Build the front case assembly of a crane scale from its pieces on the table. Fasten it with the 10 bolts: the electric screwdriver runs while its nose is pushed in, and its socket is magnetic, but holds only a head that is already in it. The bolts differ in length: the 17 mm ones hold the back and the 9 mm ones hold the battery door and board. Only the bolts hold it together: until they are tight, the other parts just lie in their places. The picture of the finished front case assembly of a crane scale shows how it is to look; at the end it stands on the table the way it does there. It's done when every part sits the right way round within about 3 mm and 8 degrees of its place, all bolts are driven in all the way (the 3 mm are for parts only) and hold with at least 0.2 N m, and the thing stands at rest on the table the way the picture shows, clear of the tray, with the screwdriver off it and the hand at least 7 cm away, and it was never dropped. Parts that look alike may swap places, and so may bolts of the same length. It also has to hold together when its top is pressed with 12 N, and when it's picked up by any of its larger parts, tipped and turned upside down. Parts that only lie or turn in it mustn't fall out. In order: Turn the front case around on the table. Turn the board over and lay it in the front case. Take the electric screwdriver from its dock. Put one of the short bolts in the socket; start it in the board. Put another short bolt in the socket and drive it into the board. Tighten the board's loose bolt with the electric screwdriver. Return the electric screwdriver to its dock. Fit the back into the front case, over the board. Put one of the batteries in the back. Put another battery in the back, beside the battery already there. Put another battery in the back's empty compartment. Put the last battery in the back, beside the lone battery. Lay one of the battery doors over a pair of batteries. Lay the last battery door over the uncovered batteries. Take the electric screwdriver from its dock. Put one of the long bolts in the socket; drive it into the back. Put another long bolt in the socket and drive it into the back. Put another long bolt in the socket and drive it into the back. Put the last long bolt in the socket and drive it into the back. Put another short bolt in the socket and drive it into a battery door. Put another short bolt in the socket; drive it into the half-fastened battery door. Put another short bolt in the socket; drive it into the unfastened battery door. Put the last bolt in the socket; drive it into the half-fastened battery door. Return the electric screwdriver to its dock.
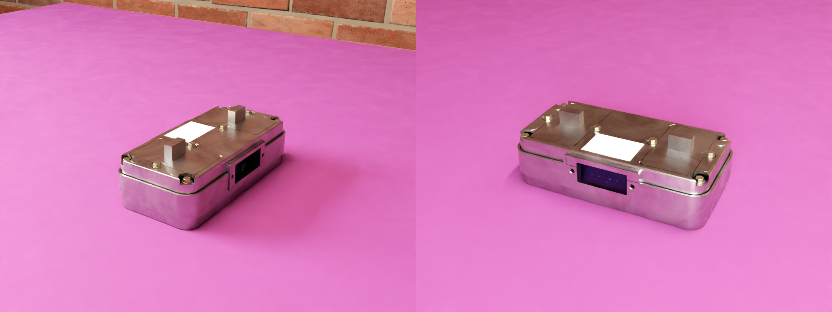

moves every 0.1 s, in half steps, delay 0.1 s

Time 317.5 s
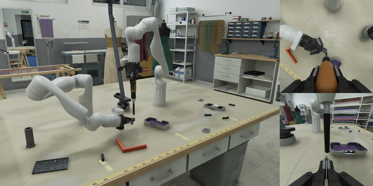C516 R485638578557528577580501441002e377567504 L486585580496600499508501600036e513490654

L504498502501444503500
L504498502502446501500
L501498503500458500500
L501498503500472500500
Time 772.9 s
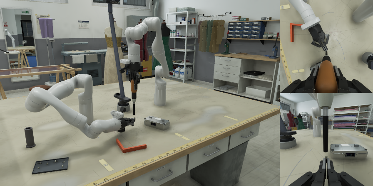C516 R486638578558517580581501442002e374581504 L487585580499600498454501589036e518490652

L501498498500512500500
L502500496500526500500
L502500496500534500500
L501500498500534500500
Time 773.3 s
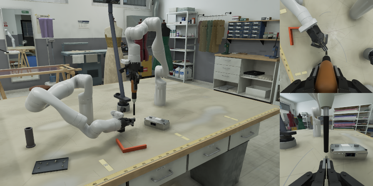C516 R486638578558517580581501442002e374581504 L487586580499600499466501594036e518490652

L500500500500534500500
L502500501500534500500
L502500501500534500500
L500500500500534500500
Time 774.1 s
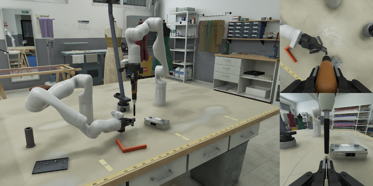C516 R486638578558517580581501442002e374581504 L487587580498600500521501598036e522490650

R500498500 L500500500500534500500
L500500500498534499500
L500500500500534500500
L500498500500532500500
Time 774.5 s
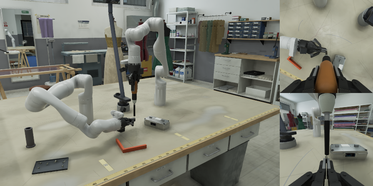C516 R486638578558517580581501442002e374581504 L487587580498600500546501589036e523490649

L501498498500520500500
L500500500500508500500
hold
hold
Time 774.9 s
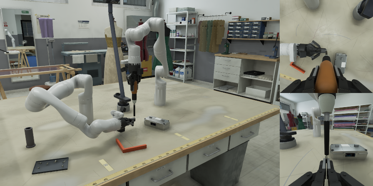C516 R486638578558517580581501442002e374581504 L487587580498600500554501584036e524490648

Le490498506
hold
hold
hold
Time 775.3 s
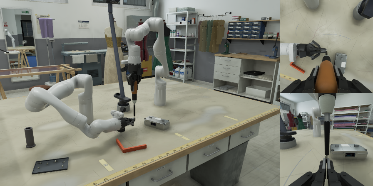C516 R486638578558517580581501442002e374581504 L487587580498600500554501584036e523490649

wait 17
L499500497
L499502497502500501500
L501504498
L500504500
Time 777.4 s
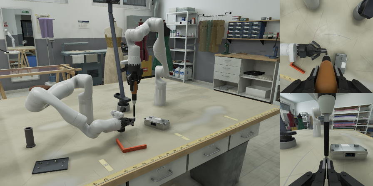C516 R486638578558517580581501442002e374581504 L487588580498600501554501584036e523491648

L500504500
L500504500
hold
hold
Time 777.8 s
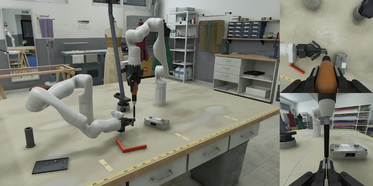C516 R486638578558517580581501442002e374581504 L487589580497600501554501584036e522491648

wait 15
L500498500500488500500
L500498500500472500500
L499498502500464500500
L500498500500464500500
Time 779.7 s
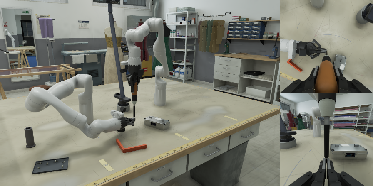C516 R486638578558517580581501442002e374581504 L487589580497600500539501592036e521491649

L500498500500464500500
L500498500500464500500
L499498502500464500500
L502498501500464500500
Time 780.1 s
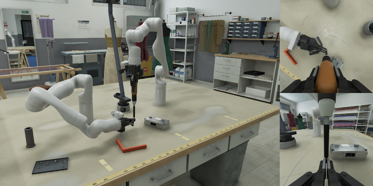C516 R486638578558517580581501442002e374581504 L487589580497600500512501599036e520490650

L502498501500464500500
L500498500500464500500
L500498500500464500500
L500498500500464500500
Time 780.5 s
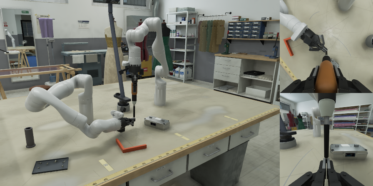C516 R486638578558517580581501442002e374581504 L488589580497600499485501599036e518490651

L499498502500466500500
L499498502500466500500
L502498501500464500500
L500498500500464500500
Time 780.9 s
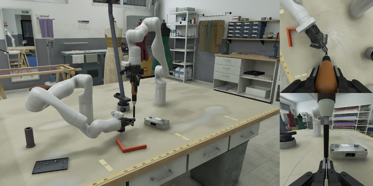C516 R486638578558517580581501442002e374581504 L488589580498600498459501591036e517490652

L500498500500468500500
L500500500500488500500
L501500498500510500500
hold
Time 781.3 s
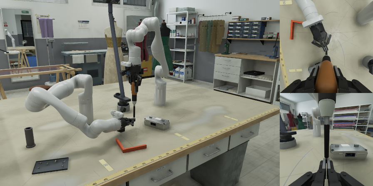C516 R486638578558517580581501442002e374581504 L488589580498600498450501587036e516490653

L500500500
L502500501500502500500
hold
hold
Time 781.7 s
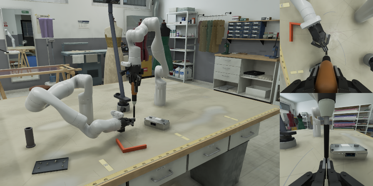C516 R486638578558517580581501442002e374581504 L488589580498600498452501588036e516490653

L500500500
Le490502502
hold
hold
hold
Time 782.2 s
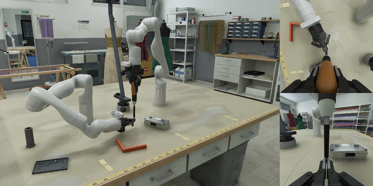C516 R486638578558517580581501441002e374581504 L488589580498600498452501588036e515490653

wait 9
L500498500
L500496500
hold
L500496500
hold
hold
L500498500
L500500500
L500500500500512500500
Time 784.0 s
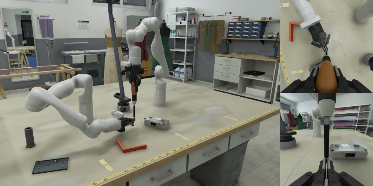C516 R486638578558517580581501442002e374581504 L488589580498600498452501588036e515490653

L500500500500526500500
L500498500500534500500
L500498500500536500500
L501498498500536500500
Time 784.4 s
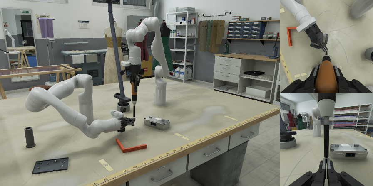C516 R486638578558517580581501442002e374581504 L488589580498600498471501596036e516490652

L501500498500536500500
L500500500500536500500
L498498499500536500500
L500498500500536500500
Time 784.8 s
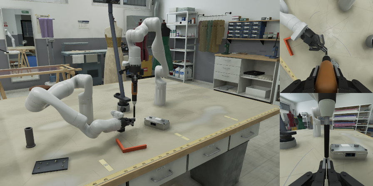C516 R486638578558517580581501442002e374581504 L487589580498600499498501600036e518490651

L500498500500536500500
L500500500500536500500
L500498500500536500500
L501498498500536500500
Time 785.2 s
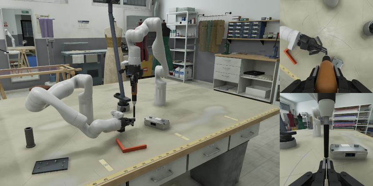C516 R486638578558517580581501441002e374581504 L487589580498600500525501597036e520491650

L498498499500536500500
L498500499500536500500
L500498500500536500500
L500498500499532502500
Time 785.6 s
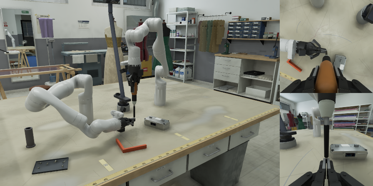C516 R486638578558517580581501442002e374581504 L487589580498600501550500586036e521491649

L500498500499510502500
R500500500 L500498500500490500500
L500498500500488500500
L498500499
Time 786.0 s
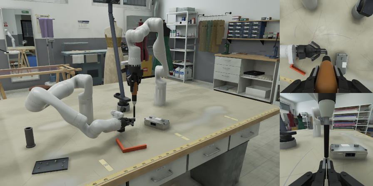C516 R486638578558517580581501442002e374581504 L487589580497600501555501584036e521491649

hold
hold
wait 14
L502498501
L502498501499492502500
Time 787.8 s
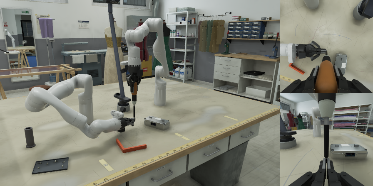C516 R486638577558517580581501442002e374581504 L487589580498600501554500584036e521491649

L502498501500478500500
L500498500500468500500
L499498502498464499500
L500498500500464500500
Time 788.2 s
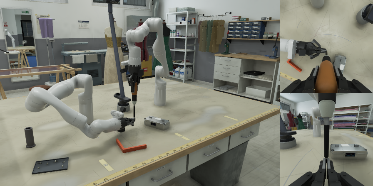C516 R486638578558517580581501442002e374581504 L487589580497600500538501592036e520490650

L500498500500464500500
L500498500500464500500
L499498502500464500500
L500498500500464500500
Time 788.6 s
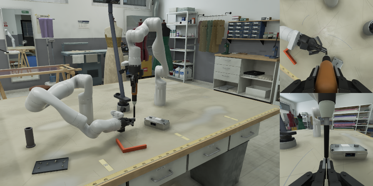C516 R486638578557517580581501442002e374581504 L487589580498600499512501599036e518490651

L502498501500464500500
L500498500500464500500
L500498500500464500500
L500498500500464500500
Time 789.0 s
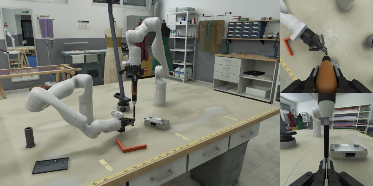C516 R486638578557517580581501442002e374581504 L488589580498600499484501599036e517490652

L499498502500464500500
L500496500500464500500
L500498500500464500500
L500498500500464500500
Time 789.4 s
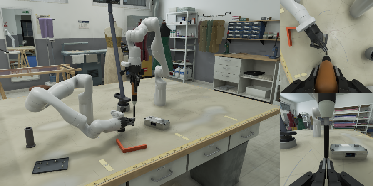C516 R486638578557517580581501442002e374581504 L488589580498600498461501592036e515490653

hold
L500498500500504500500
L500498500500512500500
hold
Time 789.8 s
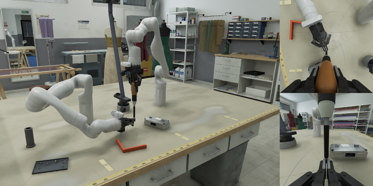C516 R486638578557517580581501442002e374581504 L488589580498600498451501587036e514490653

hold
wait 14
L500500500
hold
hold
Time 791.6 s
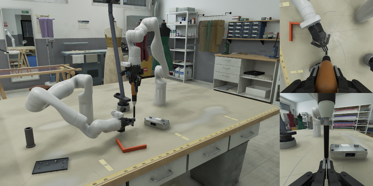C516 R486638578558517580581501442002e374581504 L488589580498600498452501588036e515490653

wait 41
R500500500500500500503
hold
hold
hold
hold
